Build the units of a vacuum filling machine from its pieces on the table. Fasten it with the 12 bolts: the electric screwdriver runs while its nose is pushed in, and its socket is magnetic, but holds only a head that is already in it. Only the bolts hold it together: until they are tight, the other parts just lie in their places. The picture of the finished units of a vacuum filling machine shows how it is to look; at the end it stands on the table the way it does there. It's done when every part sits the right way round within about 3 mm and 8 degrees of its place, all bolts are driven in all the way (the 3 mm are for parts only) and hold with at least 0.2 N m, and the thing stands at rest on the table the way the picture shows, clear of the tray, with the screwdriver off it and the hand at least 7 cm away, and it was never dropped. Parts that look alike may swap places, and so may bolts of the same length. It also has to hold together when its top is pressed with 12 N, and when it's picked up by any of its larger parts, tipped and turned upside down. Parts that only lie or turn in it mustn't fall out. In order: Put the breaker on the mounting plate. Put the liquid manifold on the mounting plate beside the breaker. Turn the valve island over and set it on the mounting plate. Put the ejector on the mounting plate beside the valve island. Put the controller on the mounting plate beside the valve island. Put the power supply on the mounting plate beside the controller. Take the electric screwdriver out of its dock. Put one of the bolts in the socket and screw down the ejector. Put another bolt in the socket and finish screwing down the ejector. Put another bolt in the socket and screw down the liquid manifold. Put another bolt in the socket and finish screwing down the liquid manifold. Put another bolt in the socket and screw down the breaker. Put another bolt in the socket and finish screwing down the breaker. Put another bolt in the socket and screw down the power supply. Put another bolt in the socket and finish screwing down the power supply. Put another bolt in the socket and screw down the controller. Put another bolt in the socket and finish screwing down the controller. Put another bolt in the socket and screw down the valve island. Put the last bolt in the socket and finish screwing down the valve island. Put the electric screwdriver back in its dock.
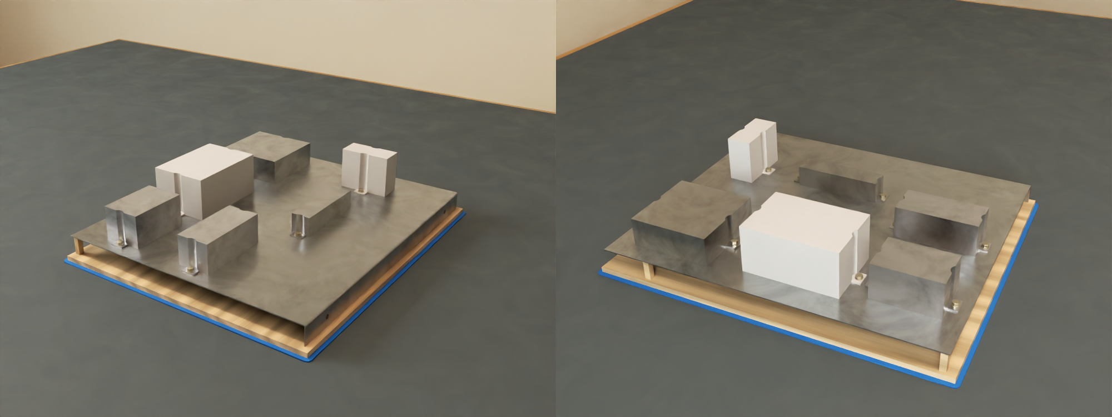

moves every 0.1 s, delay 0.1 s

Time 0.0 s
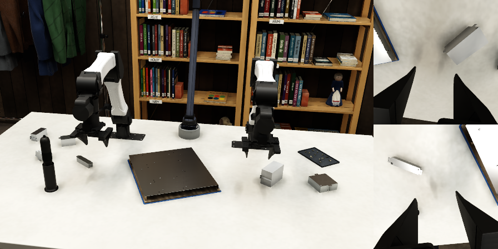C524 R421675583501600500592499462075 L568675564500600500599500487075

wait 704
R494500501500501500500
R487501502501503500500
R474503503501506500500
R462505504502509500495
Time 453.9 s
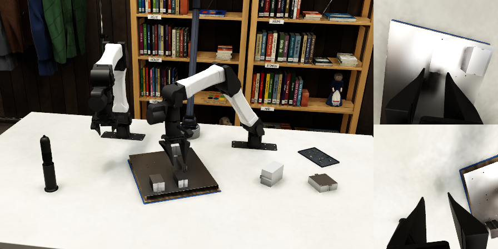C524 R426674605502600502599498513046 L500680563509597477406500466047

L532491488501481503500
L534496487502479503500
L535498488502479503504
L536499490501479504500
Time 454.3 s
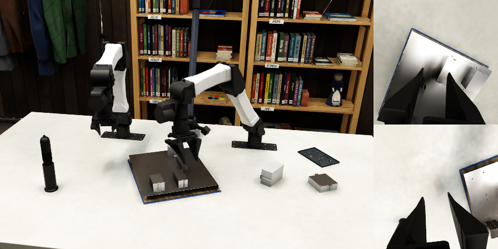C524 R426674605502600503599498513046 L512678558511598481418498443051

L536500491501479504500
L536500492501479503500
L534500494501479503504
L534499496501479503500
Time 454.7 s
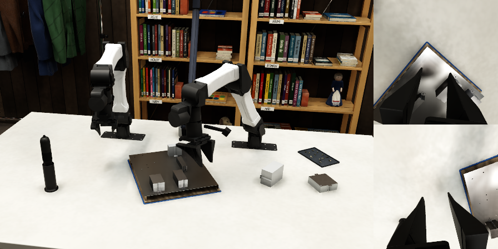C524 R426674605502600502599498513046 L525678555511598485436495423055

L534499498501479503500
L533500499501479503500
L533501500501479503505
L532501501501479504500
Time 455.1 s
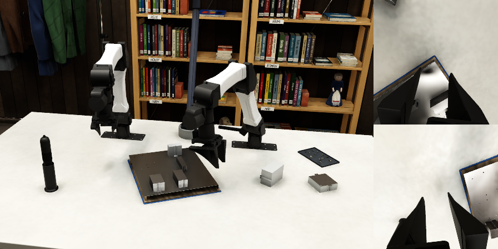C524 R426674605502600502599498513046 L538678555511599489459494409060

L532500502501479504500
L532500503501479503500
L532500504501479503500
L531500505501479503500
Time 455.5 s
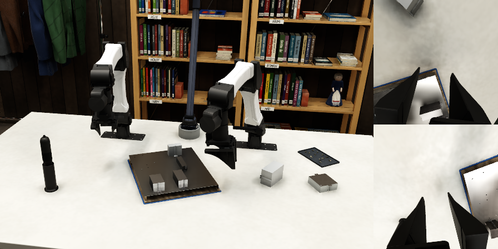C524 R426674605502600502599498513046 L550678556509599493485494401060

L530499506501479503500
L528500507501479502500
L527500508500479502500
L526500509500479502500
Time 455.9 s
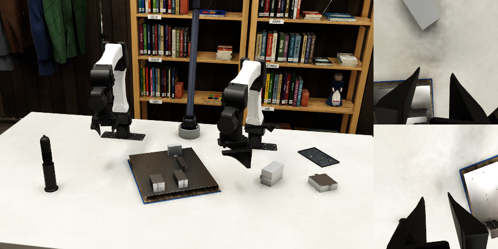C524 R426674605502600502599498513046 L560678558508600496512495401060

L526499510501479503500
L525500510501479503500
L523500510501479503500
L523501510501479502500
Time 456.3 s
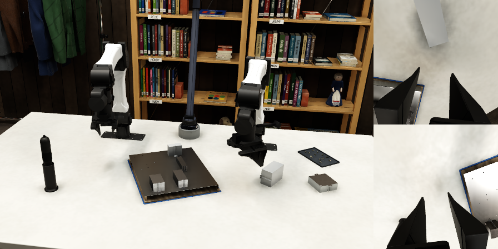C524 R426674605502600502599498513046 L570678562505600499539497408060

L522501510501479502500
L520501511501479503500
L519501512500479503500
L518505512500480502500
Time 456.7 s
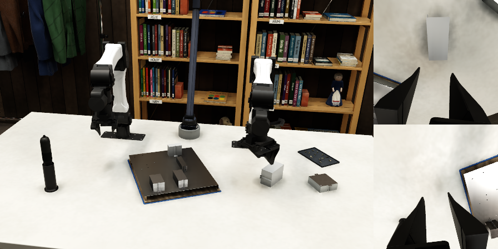C524 R426674605502600502599498513046 L578678566502600501562499422060

L516509511500482502500
L510515507501489501500
L505518503501495501500
L501514501
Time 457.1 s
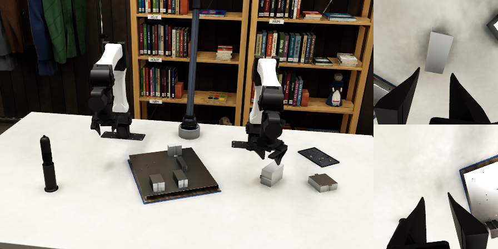C524 R426674605502600502599498513046 L582683569501600502574501433060

L499509501
L500504500
hold
hold
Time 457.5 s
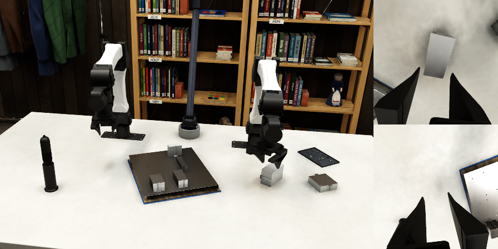C524 R426674605502600502599498513046 L582685569500600502574501433060

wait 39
L499502500
L499504500500501500500
L500507500
L500510500500501499500
L500512500
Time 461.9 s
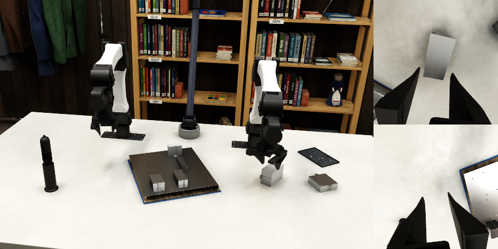C524 R426674605502600502599498513046 L582687569501600502574501432060

L501514500
L500514500
L500514500
L501514500
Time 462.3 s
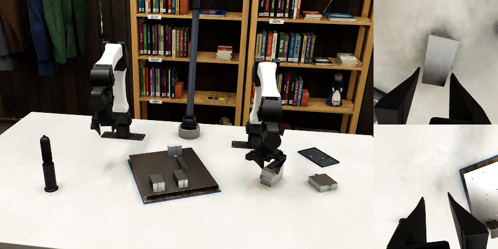C524 R426674605502600502599498513046 L582692570501600502574501432060

L500514500
L500512500
L500510500
L500507500
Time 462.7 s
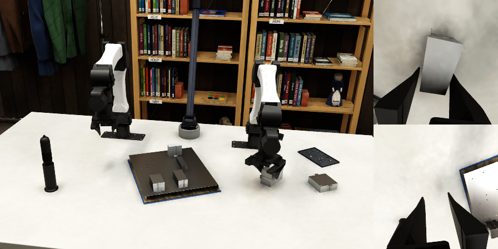C524 R426674605502600502599498513046 L582697570501600502573501432060

L500505499
hold
hold
hold
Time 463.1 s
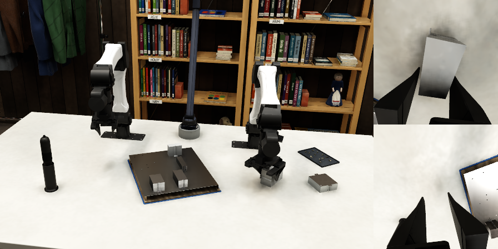C524 R426674605502600502599498513046 L582698569501600502573501432060

L500501500500500500460
L500501500500500500460
L500501500500501500460
L501501500500501500490
L501501500500501500490
L500501499500501499490
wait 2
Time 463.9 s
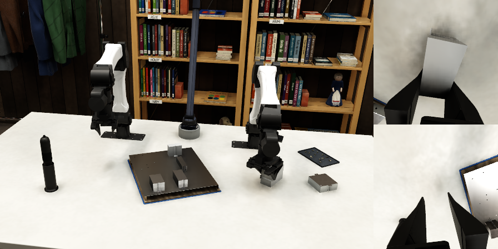C524 R426674605502600502599498513046 L582698570501600502574501432043

hold
hold
L501501499500500500500
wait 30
L500499500
L501496501501500499500
R500499499 L502490502
L502481502501501499500
L496477501500504500500
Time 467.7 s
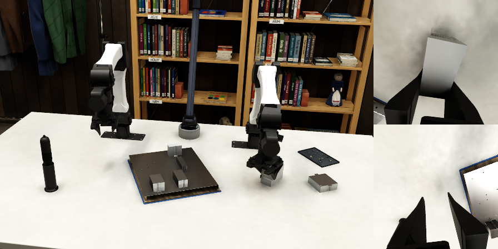C524 R426674605502600502599498513046 L582696570501600503574501432043

L487480499497510502500
L479486497495516504500
L475490496494519505500
L473492497495520505500
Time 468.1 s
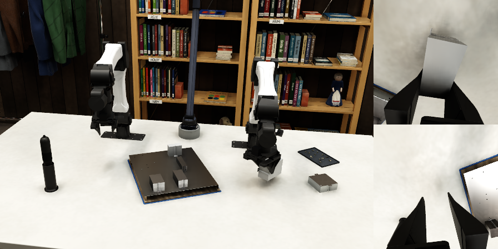C524 R426674604502600502599498513046 L576690568497600498563500422043

L472493498494520505500
L472493499494520505500
L471493500494520505500
L471492500494520505500
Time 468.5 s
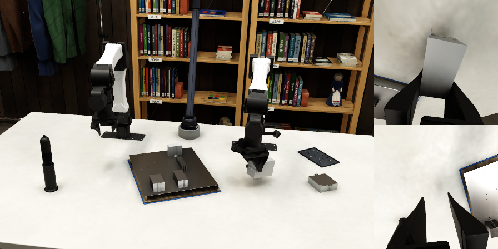C524 R426674604502600502599498513046 L565688567489599492541497409043

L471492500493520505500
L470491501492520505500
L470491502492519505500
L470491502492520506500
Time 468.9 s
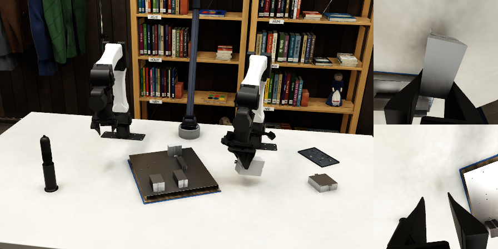C524 R426674604502600502599498513046 L554685567479597488517491402043

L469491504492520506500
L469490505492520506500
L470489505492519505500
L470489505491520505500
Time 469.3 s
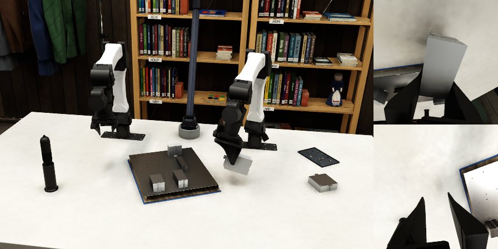C524 R426674604502600502599498513046 L543682570468594486493483402043

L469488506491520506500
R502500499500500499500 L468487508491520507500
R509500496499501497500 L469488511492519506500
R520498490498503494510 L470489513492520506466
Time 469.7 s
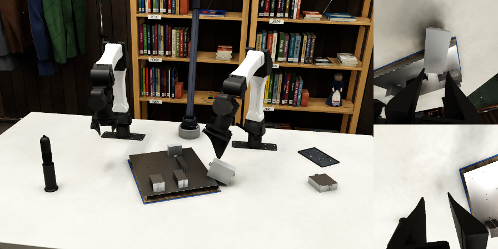C524 R426674604503600502599497513046 L531678572458590485470471409033

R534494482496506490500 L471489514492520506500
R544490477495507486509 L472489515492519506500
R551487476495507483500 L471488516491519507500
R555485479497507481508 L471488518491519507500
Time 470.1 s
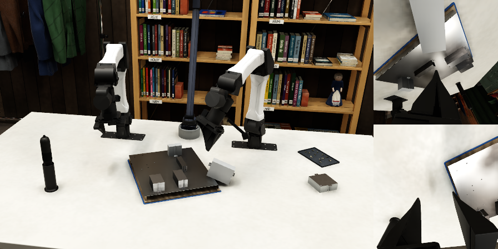C524 R439671598516599497598484507064 L521674577448585488452459422000

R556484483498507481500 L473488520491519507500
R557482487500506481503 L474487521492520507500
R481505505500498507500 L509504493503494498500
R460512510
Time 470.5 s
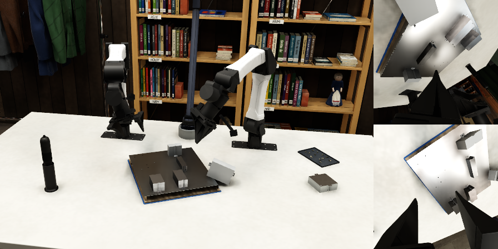C524 R458666592538592492593462500075 L511670584439579493440448440000

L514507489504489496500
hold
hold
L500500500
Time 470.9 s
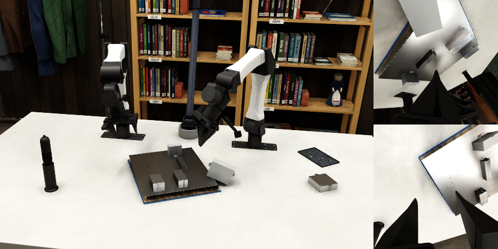C524 R447669595526596494597474503075 L516672580444582489446454430000

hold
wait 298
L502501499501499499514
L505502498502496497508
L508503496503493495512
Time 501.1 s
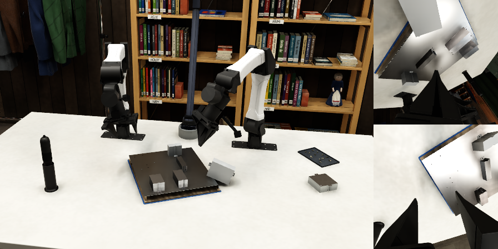C524 R447669595526596494597475503075 L516672580444582489446454429014

L513504493504489492500
L516504492505487489536
L518504492505485488500
L519503493505484487512
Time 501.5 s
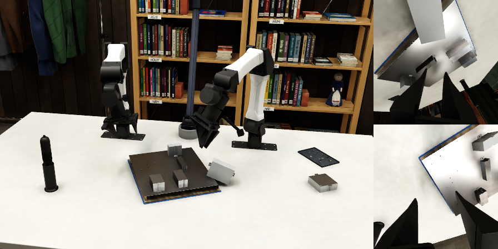C524 R447669595526596494597474503075 L521673577455589487452464420042

L519502493505484487500
L520501493504484487506
L520500493503485487500
L520500493503485487500
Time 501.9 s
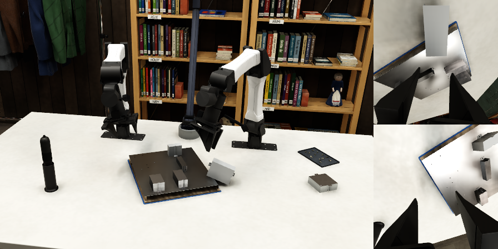C524 R447669595526596494597475503075 L528674575474595485465476409060

L520503494503485487500
L516508495502487489500
L510514495
L504516496
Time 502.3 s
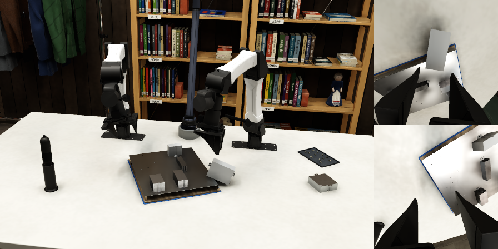C524 R447669595526596494597474503075 L535676573491598485478483404060

L501513498
L500507499
hold
hold
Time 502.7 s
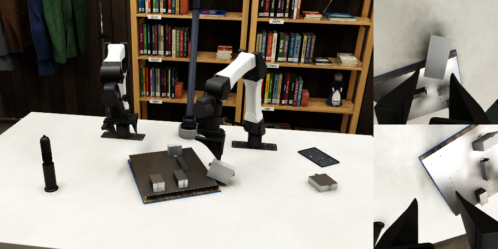C524 R447669595526596494597475503075 L535680572492599485479484404060

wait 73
L500502499
L499504500
L498506500
L499509499499500499500
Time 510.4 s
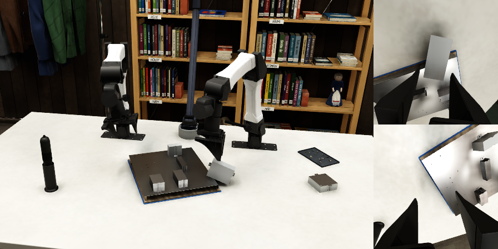C524 R447669595526596494597475503075 L535681572492599485479484404060

L499512498
L499514497
L499515496
L499515496
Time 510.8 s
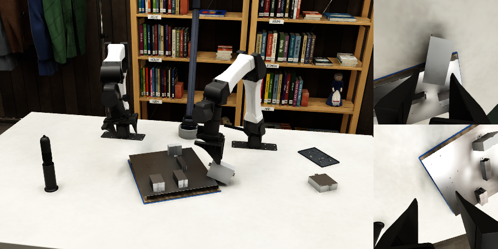C524 R447669595526596494597475503075 L535685571493599484479483404060

L500515497
L500514498
L500513498
L499511498
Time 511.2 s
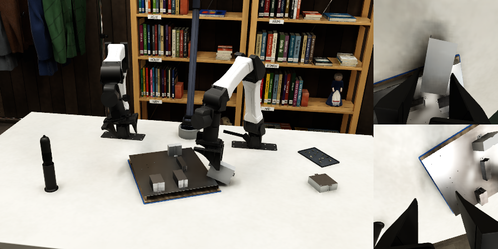C524 R447669595526596494597475503075 L535690570493599484479483404060

L499509499
L499506499
hold
hold
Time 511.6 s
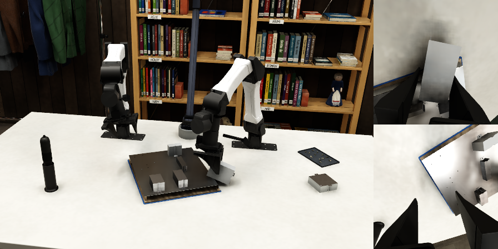C524 R447669595526596494597475503075 L534693570493599484479483404060

L500501500500500500460
L500501500500500500460
L500501499500500500460
L500501500500500500490
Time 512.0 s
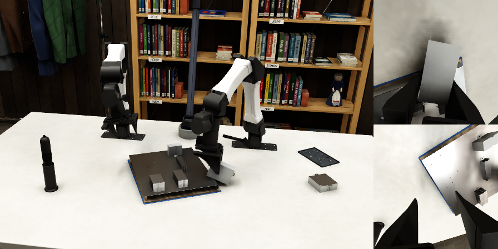C524 R447669595526596494597475503075 L534693570493598484479483404043

L500500500500500500490
L501501500500500500490
L500501500
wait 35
L500499500
R499500500501500500500 L501496499499500499500
L501491499
L500483498
L494478500497503502500
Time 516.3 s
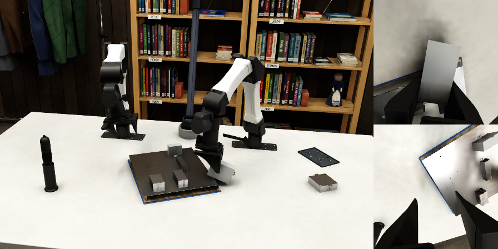C524 R447669595526596494597474503075 L534691570493599485479483404043

L484478505495508504500
L475481510493513506500
L471483514491515508500
L470485516490516509500
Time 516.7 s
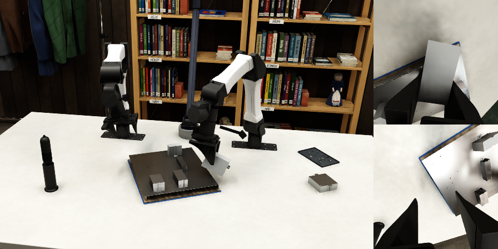C524 R447669595526596494597475503075 L526684574484597480467475409043

L470485518490517509500
L470486519490517509500
L470486521490517510500
L472485522490517510500
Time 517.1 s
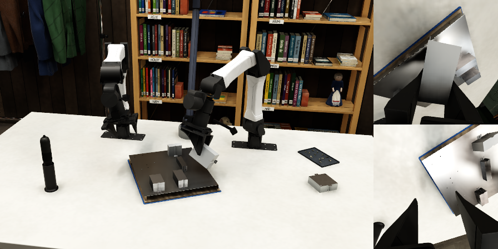C524 R447669595526596494597475503075 L516680582468591475453461421043

L473484523490517510500
R503500501500500499500 L474484524490517511500
R510498502500501497500 L473485525490517511500
R521494503500502495500 L474484525490517512500
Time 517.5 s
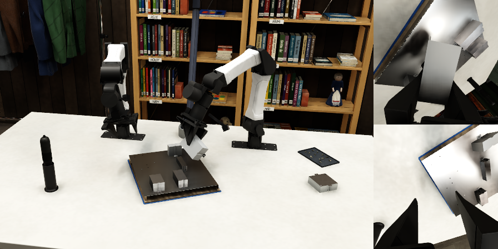C524 R448669595527596494596473503075 L507676592452584475442448437043

R536490506501504491500 L475483526490517512500
R546486509503505488500 L476481528490517513500
R550484512504505487500 L478481529491516513500
R551482516505505487500 L479480530491516513500
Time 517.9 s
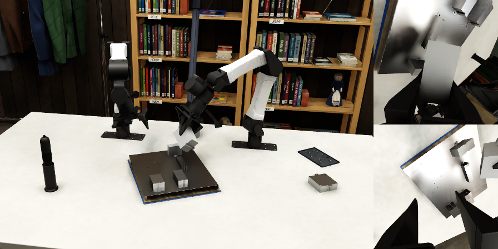C524 R463664598539592496592461497075 L499672604437575480438436455043

R552479520507505487500 L481480530491516513500
R551478523508504487500 L483480527491515513500
R549479525509503487500 L486482523492513512500
R541485522508503490500 L489484517494510510500
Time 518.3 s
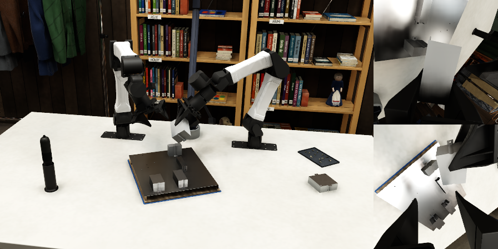C524 R482657607554584502584447487075 L495668615425565488439426472043

R530498515505502494500 L491486511495506508500
R519507507 L492487505496503507500
R511509502
R505506500
